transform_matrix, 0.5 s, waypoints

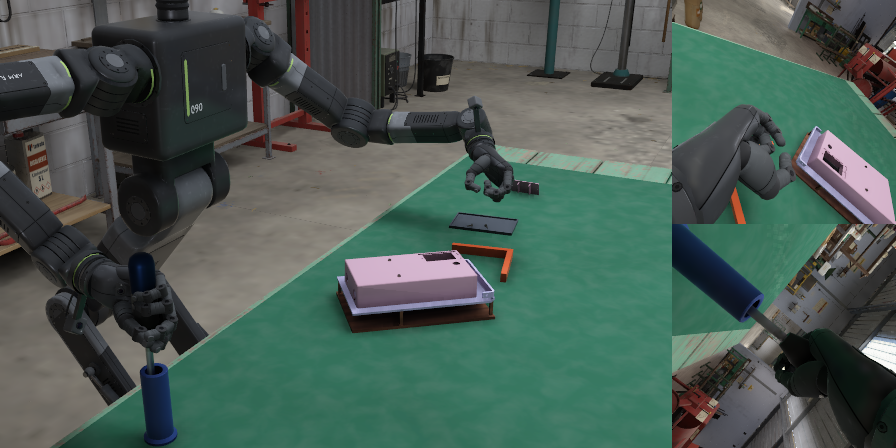R 413 -587 195, 70 -71 -9, 69 71 -17, 0, tips 17 50 122, 24 58 125, 6 50 124, -10 38 74, -22 36 72. L 565 251 155, -10 -88 -47, -99 5 12, 2, tips 17 -34 106, 18 -60 108, 7 -43 74, -10 -40 66, -21 -39 60. Base. Camera 1086 -1271 719, -46 81 -37, 87 49 -1
right matrix: -0.182 0.687 0.703 0.413 -0.057 0.707 -0.705 -0.587 -0.982 -0.168 -0.090 0.195; gripper: 0.000; thumb: 0.017 0.050 0.122; index: 0.024 0.058 0.125; middle: 0.006 0.050 0.124; ring: -0.010 0.038 0.074; little: -0.022 0.036 0.072
left matrix: 0.081 -0.992 -0.098 0.565 -0.481 0.047 -0.876 0.251 0.873 0.118 -0.473 0.155; gripper: 0.002; thumb: 0.017 -0.034 0.106; index: 0.018 -0.060 0.108; middle: 0.007 -0.043 0.074; ring: -0.010 -0.040 0.066; little: -0.021 -0.039 0.060
base: 0.000 0.000 0.000

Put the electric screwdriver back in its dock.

right matrix: -0.186 0.687 0.702 0.414 -0.051 0.707 -0.706 -0.588 -0.981 -0.167 -0.097 0.160; thumb: 0.017 0.060 0.118; index: 0.023 0.052 0.123; middle: 0.006 0.046 0.122; ring: -0.010 0.040 0.066; little: -0.021 0.039 0.060
left thumb: 0.017 -0.033 0.106; middle: 0.006 -0.044 0.074
